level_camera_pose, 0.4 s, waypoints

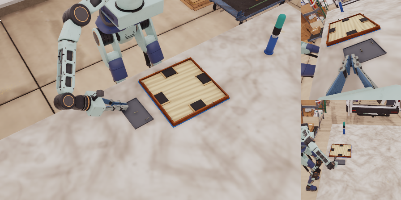R -137 1075 838, 74 57 36, 44 0 -90, 6. Base. Camera 1099, -1 78 63, 100 1 0
R466769460574557536544500410006 B500500500

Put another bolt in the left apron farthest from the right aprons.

R467765460572558537546500411005
